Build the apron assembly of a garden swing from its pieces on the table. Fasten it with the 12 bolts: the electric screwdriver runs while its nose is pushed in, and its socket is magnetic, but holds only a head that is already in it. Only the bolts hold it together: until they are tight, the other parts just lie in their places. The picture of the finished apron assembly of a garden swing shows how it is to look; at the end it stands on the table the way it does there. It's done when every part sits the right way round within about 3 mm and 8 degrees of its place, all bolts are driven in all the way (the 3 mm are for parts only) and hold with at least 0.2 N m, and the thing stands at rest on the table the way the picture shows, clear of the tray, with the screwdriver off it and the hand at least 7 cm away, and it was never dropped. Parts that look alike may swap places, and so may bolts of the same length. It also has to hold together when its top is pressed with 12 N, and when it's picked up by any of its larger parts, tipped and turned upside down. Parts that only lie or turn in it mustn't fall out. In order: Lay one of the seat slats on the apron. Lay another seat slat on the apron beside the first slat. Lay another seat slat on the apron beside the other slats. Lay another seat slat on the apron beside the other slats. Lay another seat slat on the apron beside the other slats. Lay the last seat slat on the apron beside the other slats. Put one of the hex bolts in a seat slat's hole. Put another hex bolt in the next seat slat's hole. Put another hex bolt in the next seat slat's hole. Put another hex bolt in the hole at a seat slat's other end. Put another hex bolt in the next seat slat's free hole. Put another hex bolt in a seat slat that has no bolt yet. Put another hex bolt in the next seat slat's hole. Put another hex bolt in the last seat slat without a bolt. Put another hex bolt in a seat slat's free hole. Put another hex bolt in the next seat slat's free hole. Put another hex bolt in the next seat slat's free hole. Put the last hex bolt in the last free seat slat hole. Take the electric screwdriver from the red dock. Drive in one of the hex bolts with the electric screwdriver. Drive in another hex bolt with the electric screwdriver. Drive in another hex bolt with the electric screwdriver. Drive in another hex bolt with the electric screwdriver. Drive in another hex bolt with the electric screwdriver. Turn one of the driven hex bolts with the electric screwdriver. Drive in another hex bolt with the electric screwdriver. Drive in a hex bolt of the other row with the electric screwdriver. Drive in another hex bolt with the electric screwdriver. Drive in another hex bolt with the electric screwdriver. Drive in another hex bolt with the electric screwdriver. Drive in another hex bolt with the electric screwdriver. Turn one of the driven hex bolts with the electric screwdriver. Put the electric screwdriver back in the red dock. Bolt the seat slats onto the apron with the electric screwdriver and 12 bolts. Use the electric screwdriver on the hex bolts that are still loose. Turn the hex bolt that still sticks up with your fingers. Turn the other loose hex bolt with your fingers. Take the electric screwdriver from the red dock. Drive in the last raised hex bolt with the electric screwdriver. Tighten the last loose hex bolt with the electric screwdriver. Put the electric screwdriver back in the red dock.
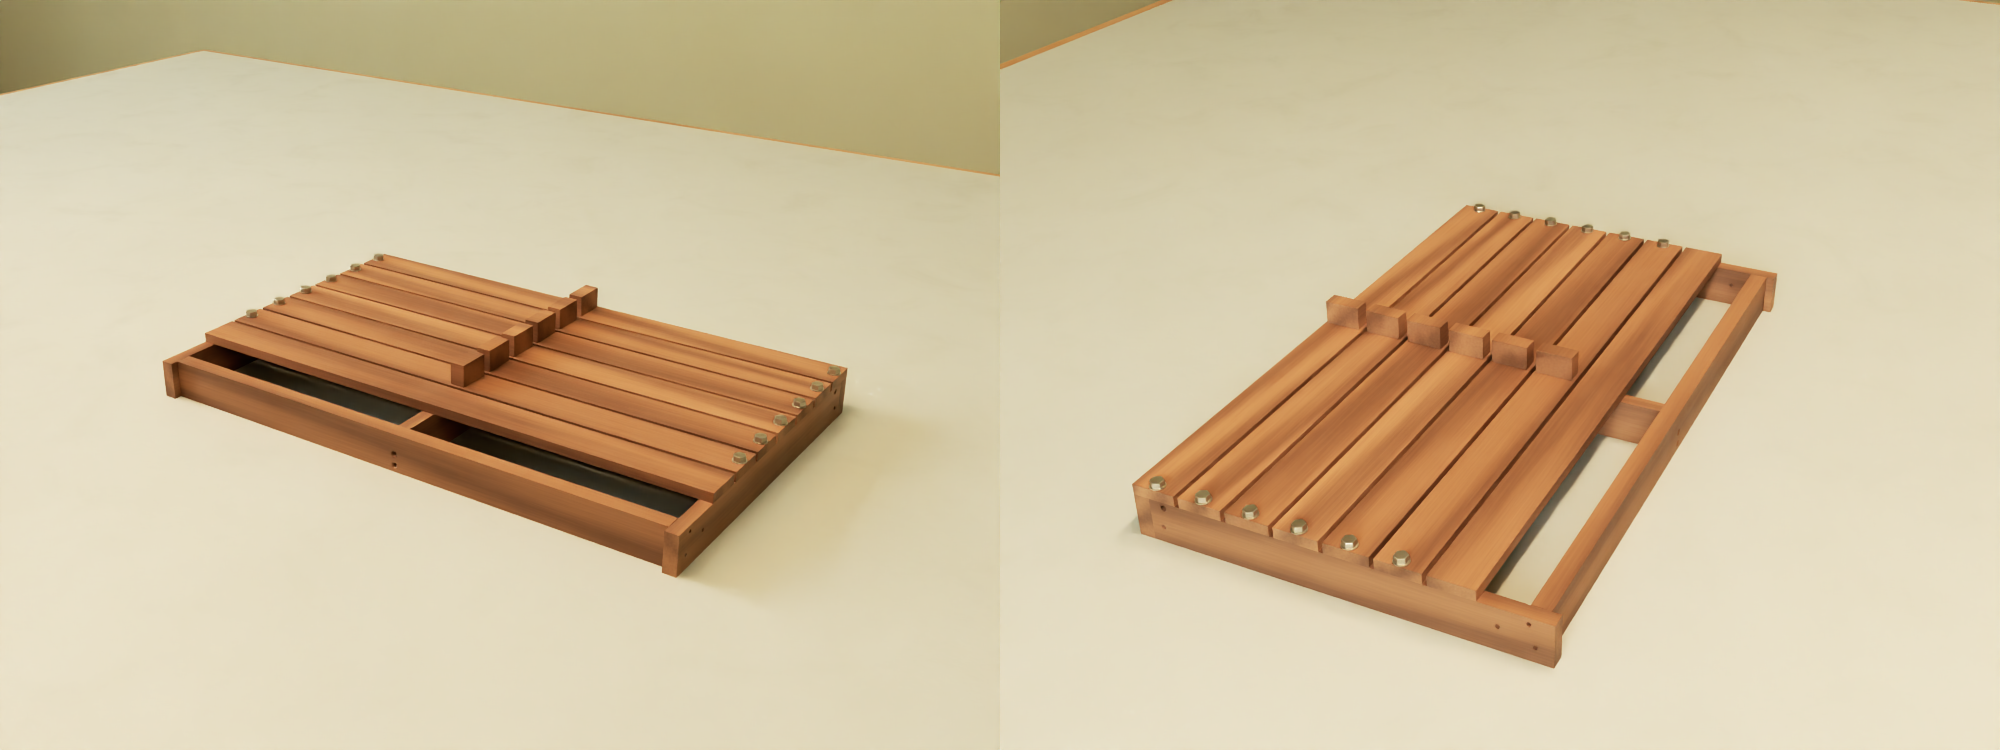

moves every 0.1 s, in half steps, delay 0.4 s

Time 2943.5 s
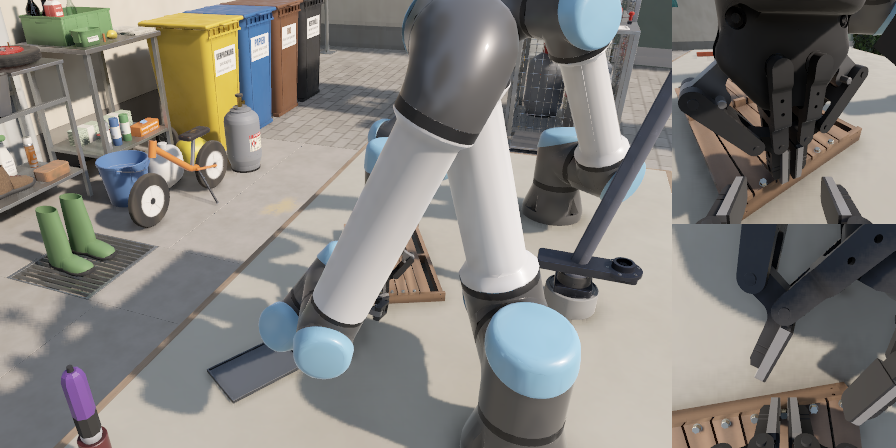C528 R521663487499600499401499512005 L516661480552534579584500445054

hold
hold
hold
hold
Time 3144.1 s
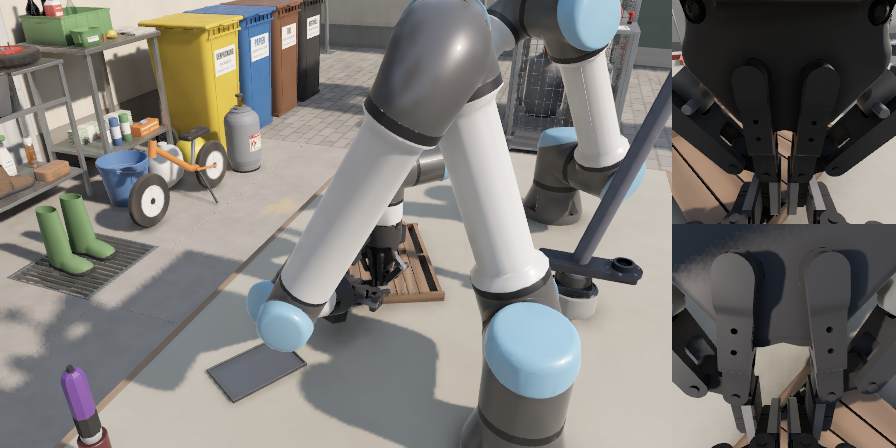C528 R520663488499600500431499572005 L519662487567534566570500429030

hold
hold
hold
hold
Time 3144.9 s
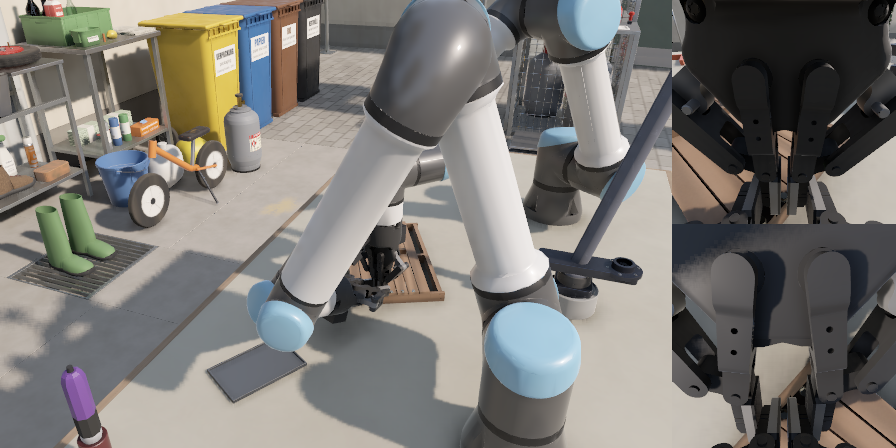C528 R520663488498600500431499572005 L519662487567534566570500429030

hold
hold
hold
hold
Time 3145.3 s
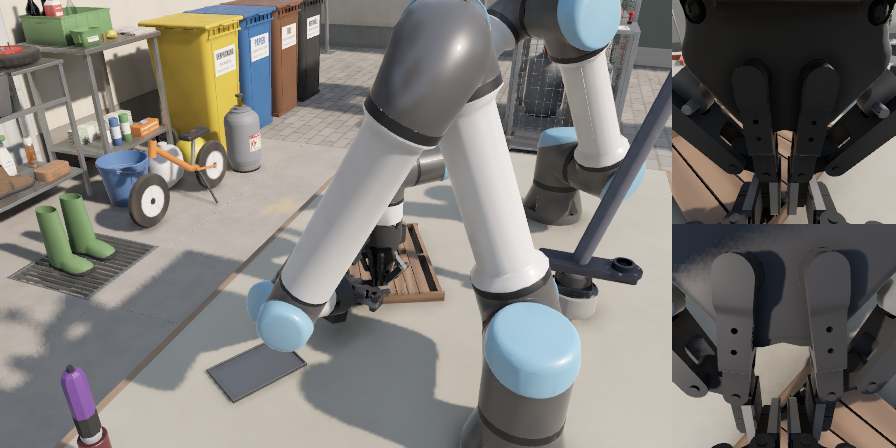C528 R520663488498600500431499572005 L519662487567534566570500429030

hold
hold
hold
hold
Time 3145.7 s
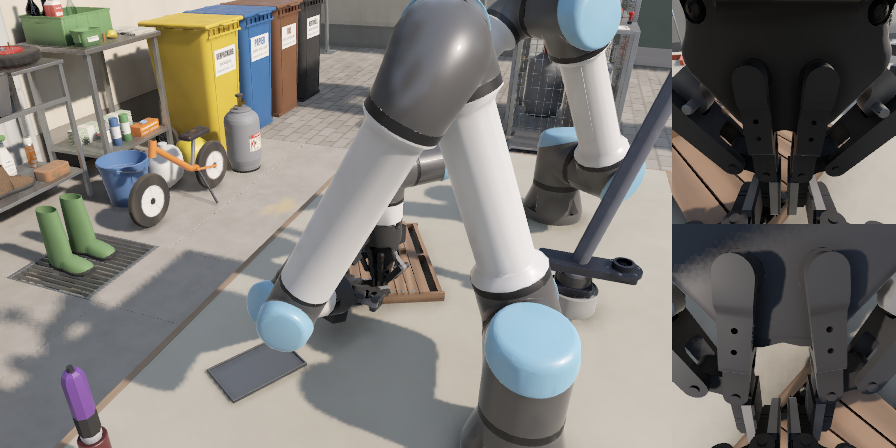C528 R520663488498600500431499572005 L519662487567534566570500429030

hold
hold
hold
hold
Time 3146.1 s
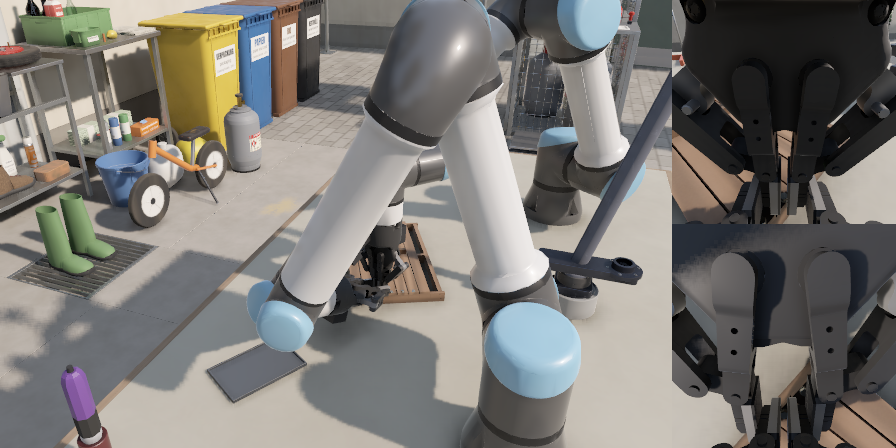C528 R520663488498600500431499572005 L519662487567534566570500429030

hold
hold
hold
hold
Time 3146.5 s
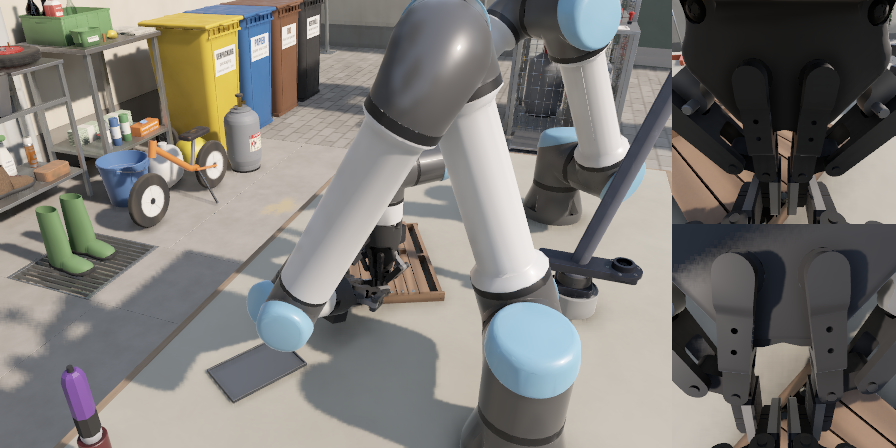C528 R520663488498600500431499572005 L519662487567534566570500429030

hold
hold
hold
hold
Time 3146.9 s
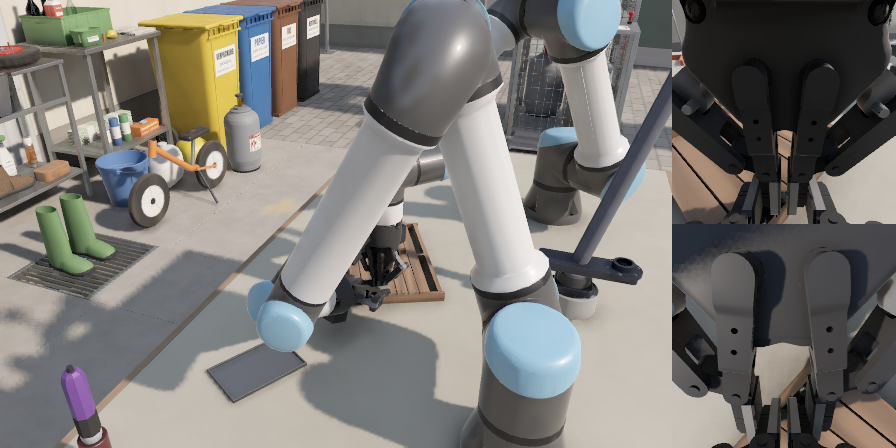C528 R520663488498600500431499572005 L519662487567534566570500429030

hold
hold
hold
hold
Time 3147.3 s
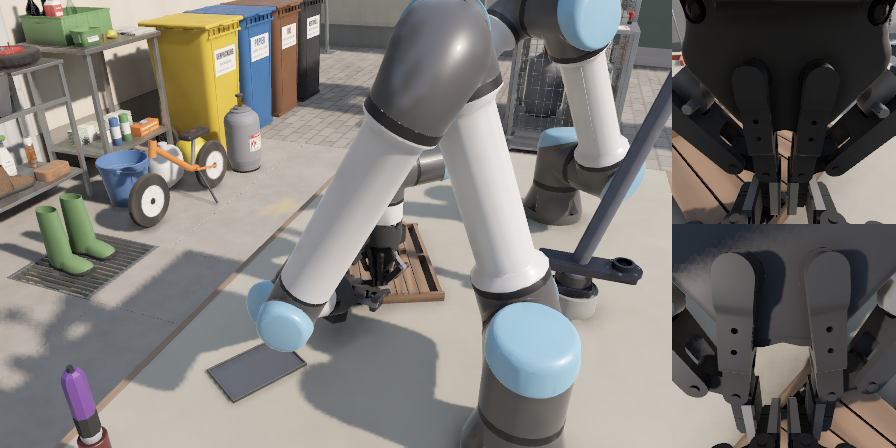C528 R520663488498600500431499572004 L519662487567534566570500429030

hold
hold
hold
hold
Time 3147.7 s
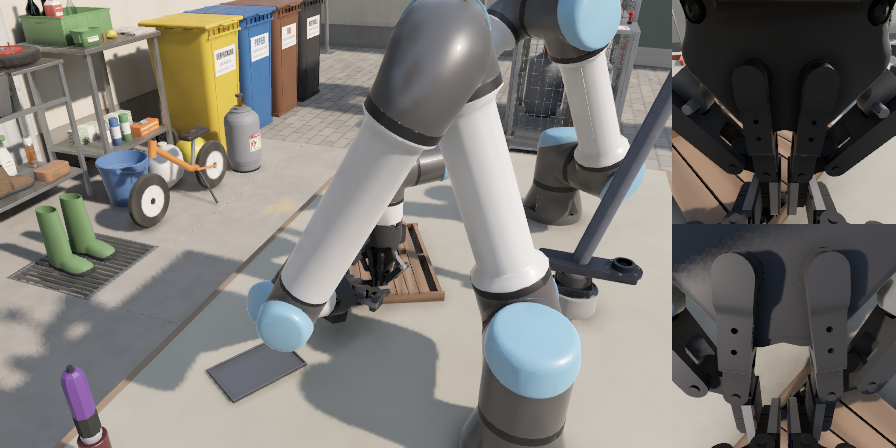C528 R520663488498600500431499572005 L519662487567534566570500429030

hold
hold
hold
hold
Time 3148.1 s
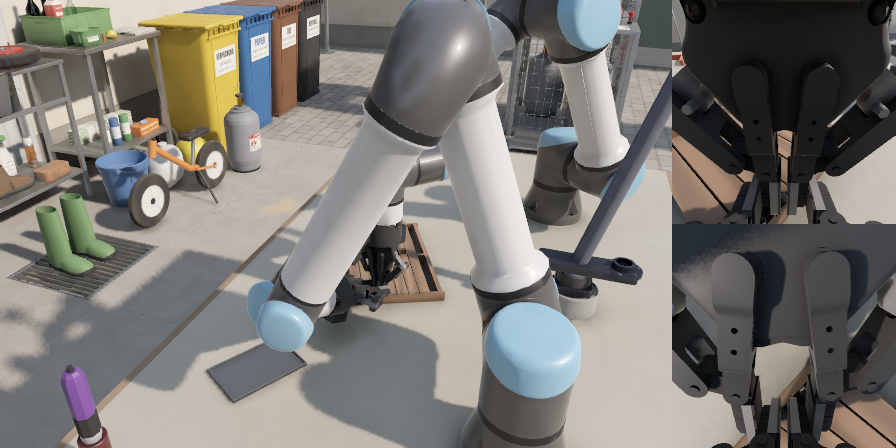C528 R520663488498600500431499572005 L519662487567534566570500429030

hold
hold
hold
hold
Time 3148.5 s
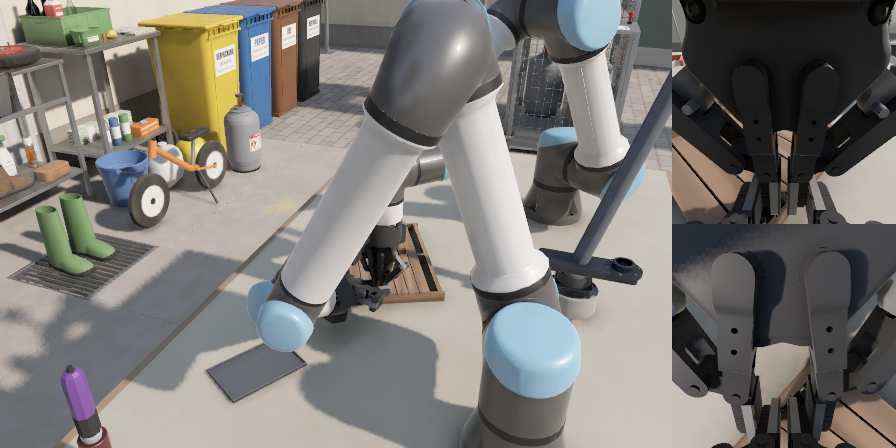C528 R520663488498600500431499572005 L519662487567534566570500429030

hold
hold
hold
hold
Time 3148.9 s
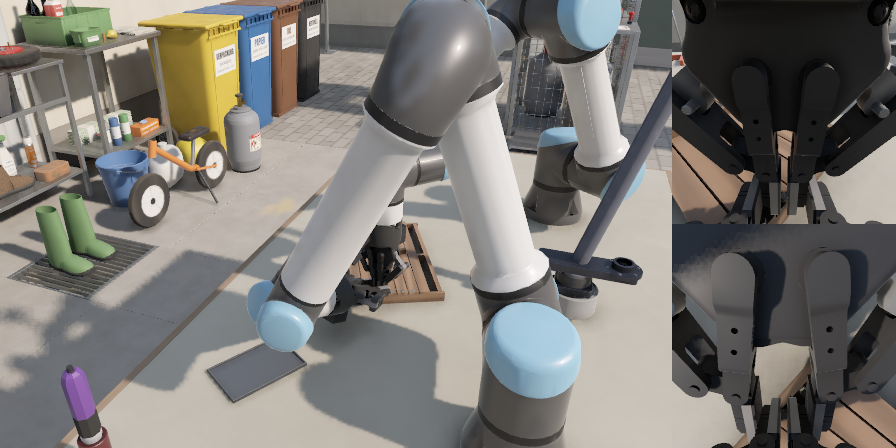C528 R520663488498600500431499572004 L519662487567534566570500429030

hold
hold
hold
hold
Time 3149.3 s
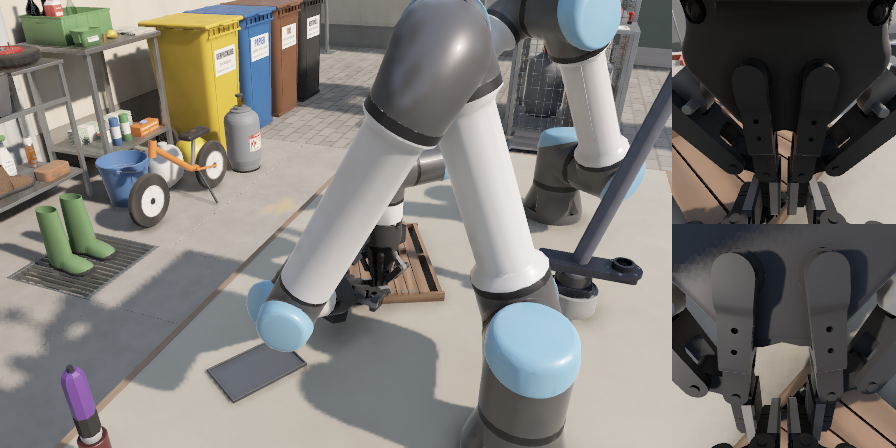C528 R520663488498600499431499572005 L519662487567534566570500429030

hold
hold
hold
hold
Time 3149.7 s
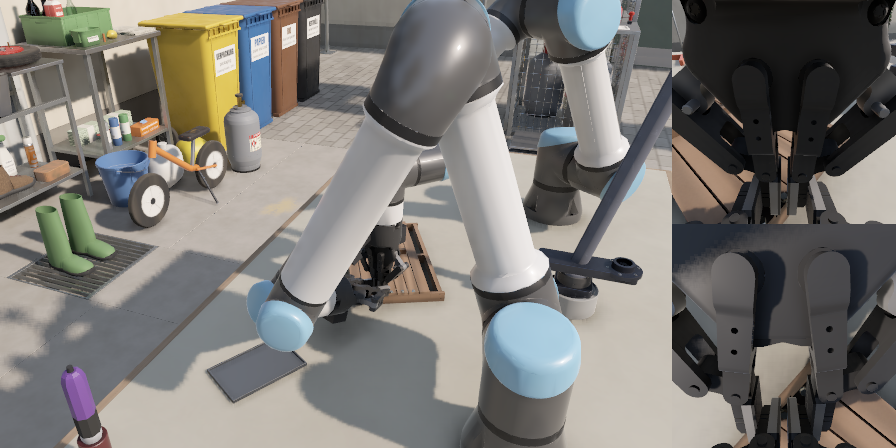C528 R520663488498600499431499572005 L519662487567534566570500429030

hold
hold
hold
hold
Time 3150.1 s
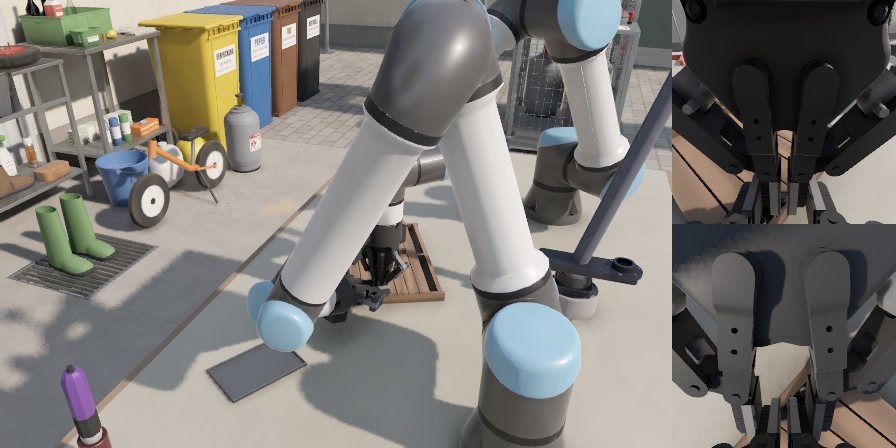C528 R520663488498600499431499572004 L519662487567534566570500429030

hold
hold
hold
hold
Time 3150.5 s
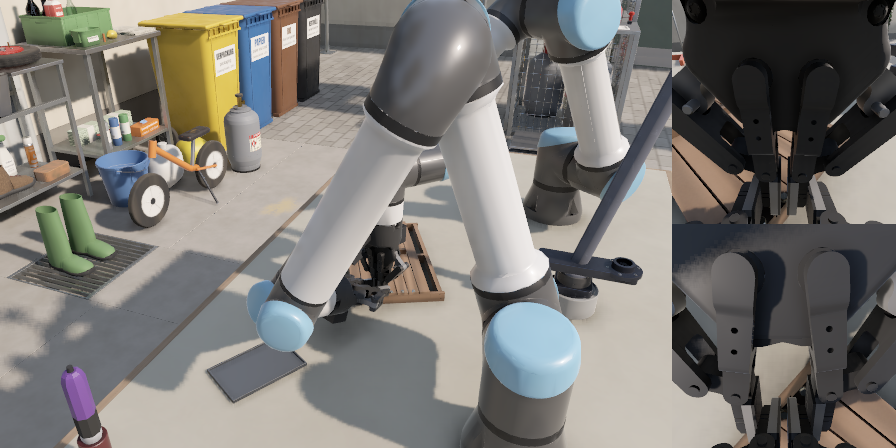C528 R520663488498600499431499572004 L519662487567534566570500429030

hold
hold
hold
hold
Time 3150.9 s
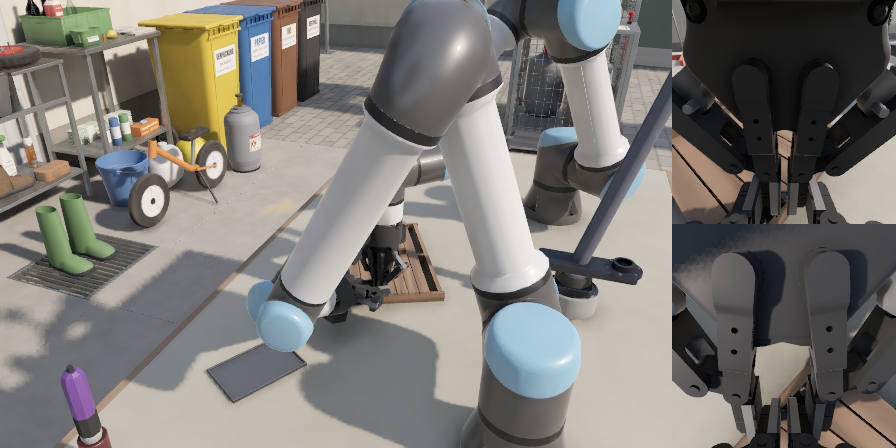C528 R520663488498600499431499572004 L519662487567534566570500429030

hold
hold
hold
hold
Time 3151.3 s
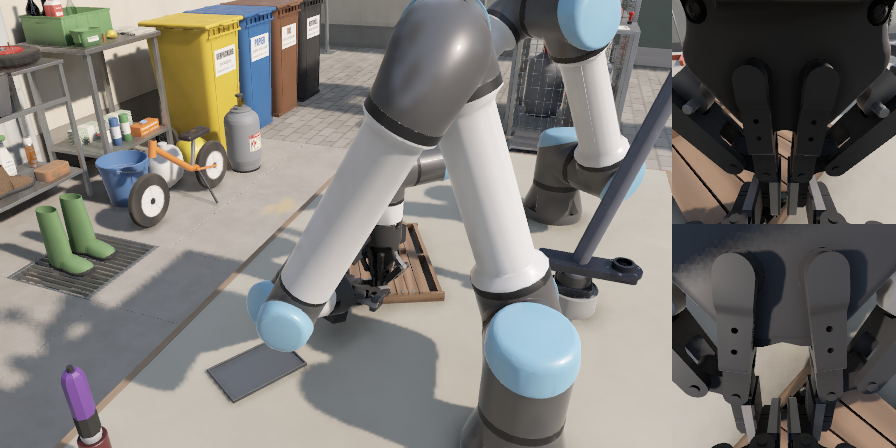C528 R520663488498600499431499572004 L519662487567534566570500429030

hold
hold
hold
hold
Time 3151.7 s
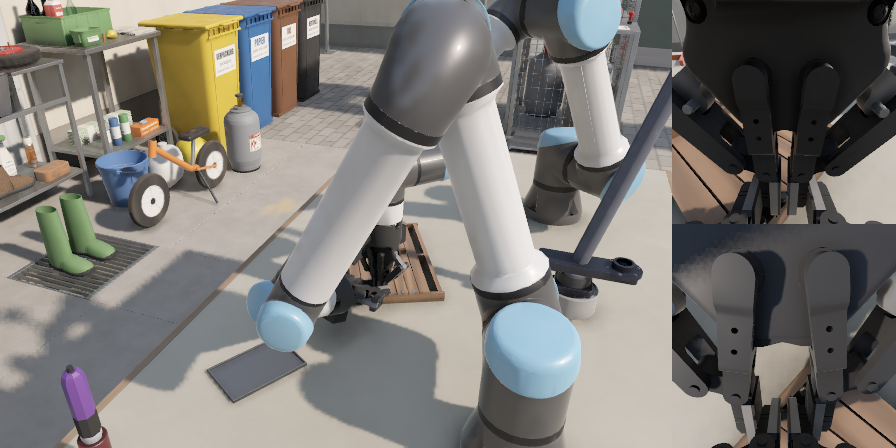C528 R520663488498600499431499572004 L519662487567534566570500429030

hold
hold
hold
hold
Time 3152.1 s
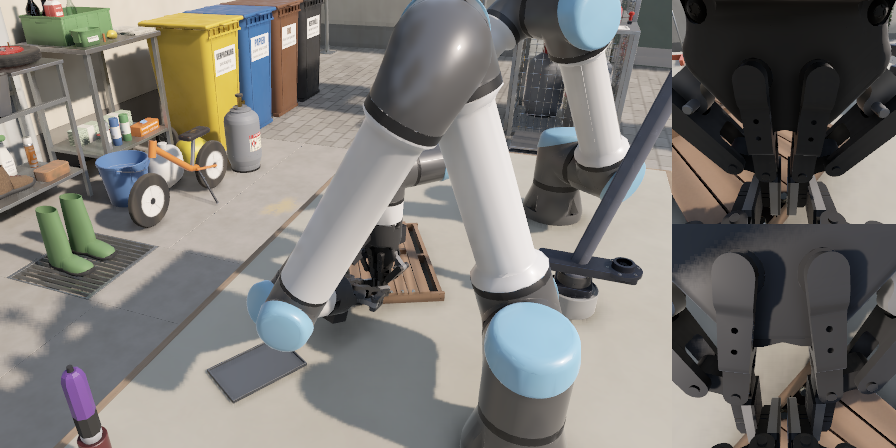C528 R520663488498600499431499572004 L519662487567534566570500429030

hold
hold
hold
hold
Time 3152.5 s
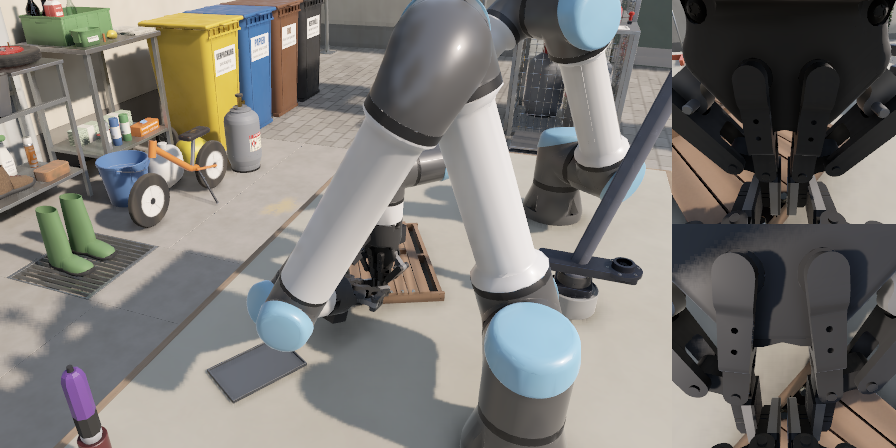C528 R520663488498600499431499572004 L519662487567534566570500429030

hold
hold
hold
hold
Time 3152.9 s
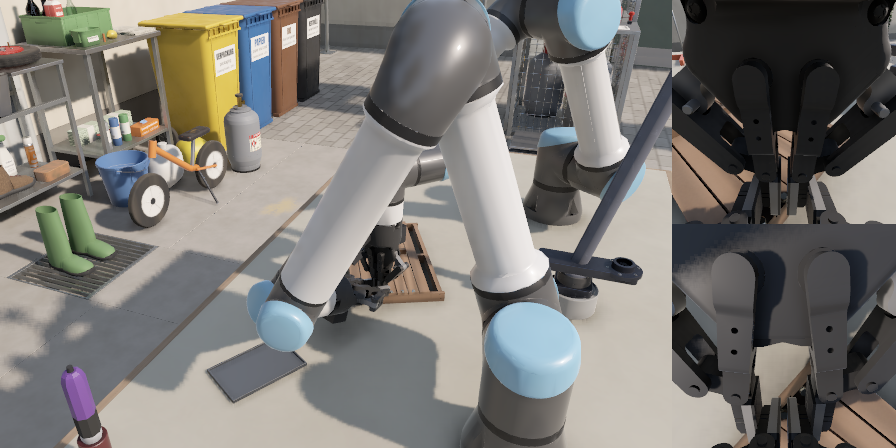C528 R520663488498600499431499572004 L519662487567534566570500429030

hold
hold
hold
hold
